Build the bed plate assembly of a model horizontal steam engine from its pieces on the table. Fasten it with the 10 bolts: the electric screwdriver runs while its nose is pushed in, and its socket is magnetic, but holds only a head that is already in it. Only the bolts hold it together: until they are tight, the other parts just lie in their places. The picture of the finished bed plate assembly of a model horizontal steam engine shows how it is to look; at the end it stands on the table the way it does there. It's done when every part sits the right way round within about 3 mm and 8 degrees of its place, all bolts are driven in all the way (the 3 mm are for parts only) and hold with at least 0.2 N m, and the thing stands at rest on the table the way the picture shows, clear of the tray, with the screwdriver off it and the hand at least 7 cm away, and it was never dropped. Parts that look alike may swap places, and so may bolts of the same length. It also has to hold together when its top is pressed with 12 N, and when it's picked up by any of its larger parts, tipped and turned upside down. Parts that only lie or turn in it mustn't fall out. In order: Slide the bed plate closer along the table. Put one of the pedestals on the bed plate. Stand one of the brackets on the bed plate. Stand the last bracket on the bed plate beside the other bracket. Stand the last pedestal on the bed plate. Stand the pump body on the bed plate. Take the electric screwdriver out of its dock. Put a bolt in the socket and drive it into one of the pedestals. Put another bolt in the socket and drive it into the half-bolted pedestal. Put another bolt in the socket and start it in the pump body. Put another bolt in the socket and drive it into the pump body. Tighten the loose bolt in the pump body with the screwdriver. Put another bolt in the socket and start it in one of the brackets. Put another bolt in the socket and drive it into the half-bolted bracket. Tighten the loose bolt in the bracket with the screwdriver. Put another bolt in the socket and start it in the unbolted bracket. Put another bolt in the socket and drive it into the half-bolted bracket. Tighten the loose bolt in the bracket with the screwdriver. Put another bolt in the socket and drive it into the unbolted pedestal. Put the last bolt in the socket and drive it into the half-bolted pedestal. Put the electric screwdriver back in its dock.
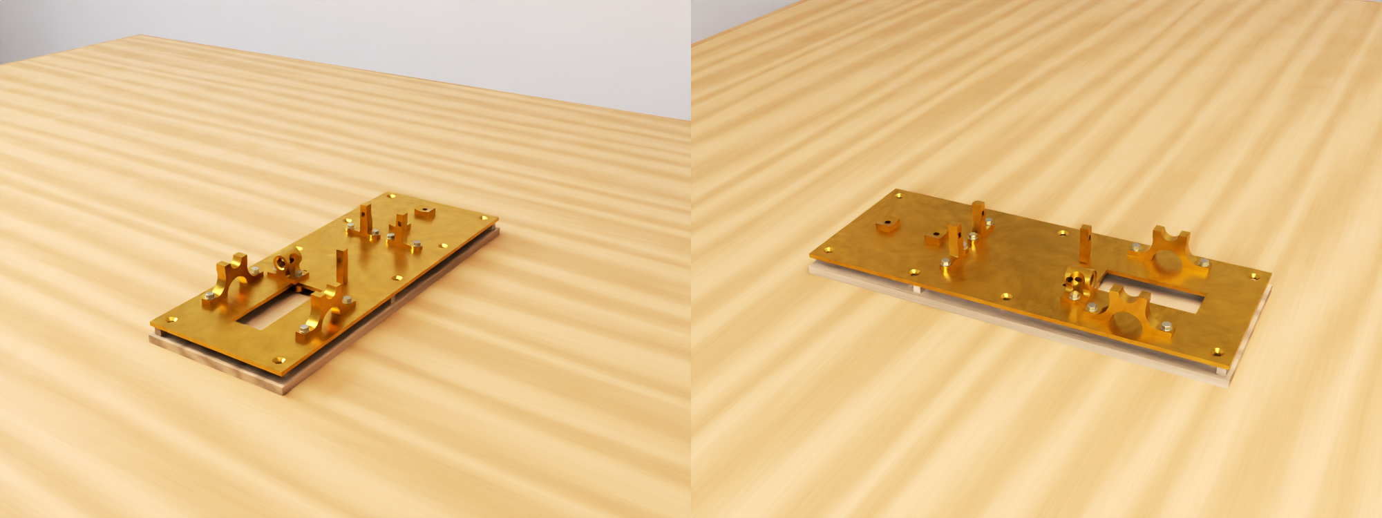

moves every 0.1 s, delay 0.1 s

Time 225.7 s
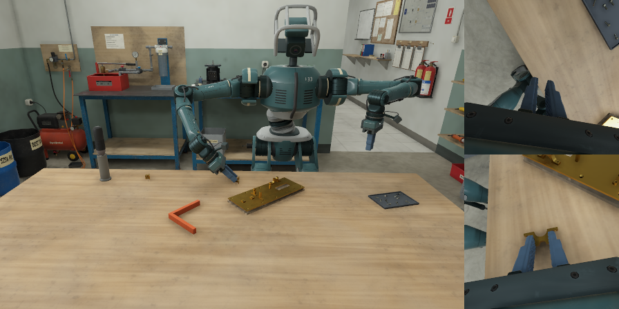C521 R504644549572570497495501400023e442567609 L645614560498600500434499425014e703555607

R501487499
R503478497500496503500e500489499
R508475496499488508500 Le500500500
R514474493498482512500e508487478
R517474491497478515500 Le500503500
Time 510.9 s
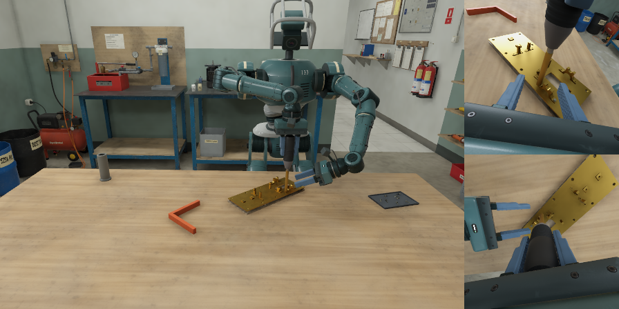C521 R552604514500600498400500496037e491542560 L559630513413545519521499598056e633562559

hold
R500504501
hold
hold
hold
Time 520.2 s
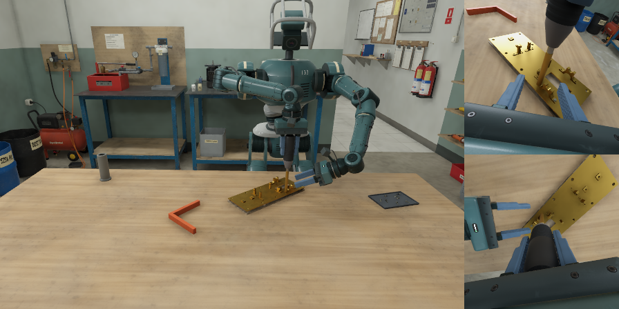C521 R552603514500600498400500496037e491542560 L559630513413545519521499598056e633562559

hold
hold
hold
hold
hold
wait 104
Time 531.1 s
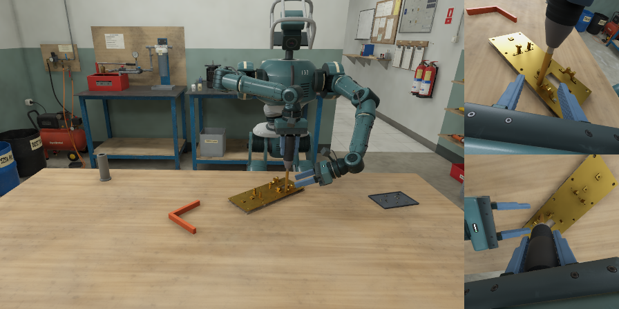C521 R552603514500600498400500496037e491542560 L559630513413545519521499598056e633562559

hold
hold
hold
hold
hold
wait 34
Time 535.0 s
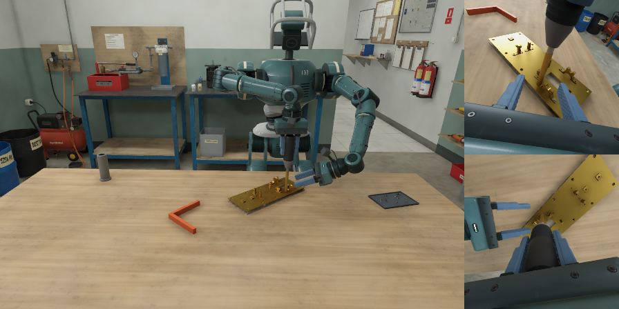C521 R552603514500600498400500496037e491542560 L559630513413545519521499598056e633562559

hold
hold
hold
hold
hold
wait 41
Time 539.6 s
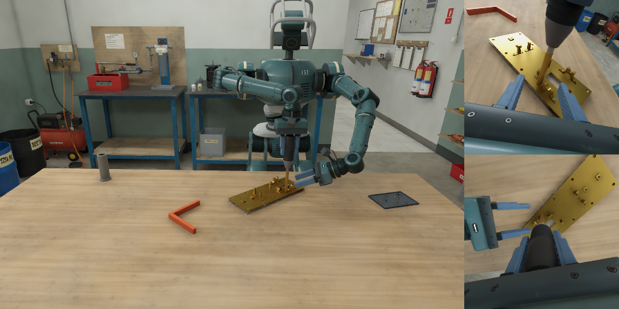C521 R552603514500600498400500496037e491542560 L559630513413545519521499598056e633562559

hold
hold
hold
hold
hold
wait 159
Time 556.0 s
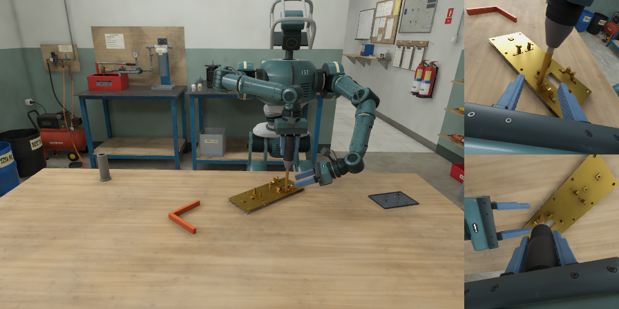C521 R552603514500600498400500496037e491542560 L559630513413545519521499598056e633562559

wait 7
R500492500
R500482501
R499470500e501484503
R498464498
R498459498
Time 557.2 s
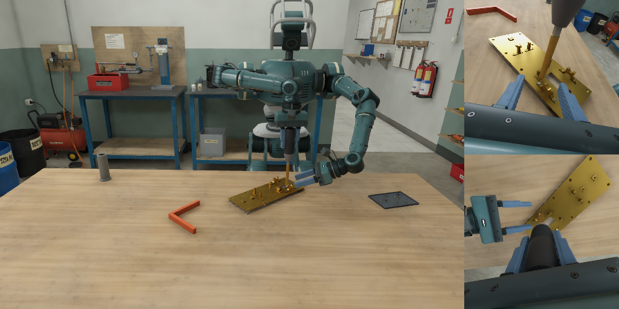C521 R552592514501600498400501496037e491536562 L559630513413545519521499598056e633562559

R500457500
R511465508
R526478516
R533488519
R533494519
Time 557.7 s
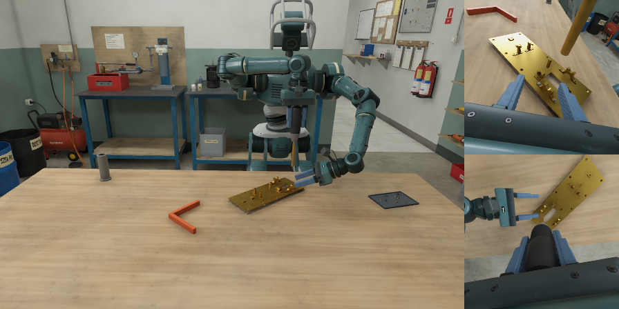C521 R561577519501600498400501496037e497529562 L559630513413545519521499598056e633562559

R526497516 L500500500500500499500
R518499512
R509500506500500500500
R503500502
R500499500
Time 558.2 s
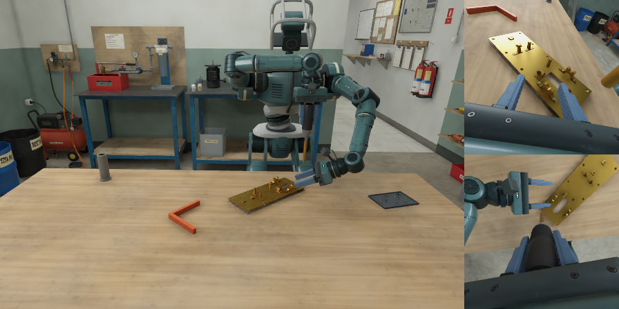C521 R570577525501600498400501496037e502528562 L559630513413545519521499598056e633561559

hold
hold
R500499500500500501500
hold
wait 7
L500495500
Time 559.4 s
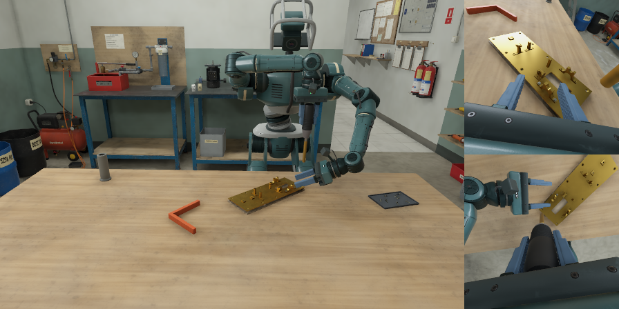C521 R570577525500600498400500496037e503528562 L559630513413545519521499598056e633561559

L500486500
L500478500
L500474501
L500476501
L500481500
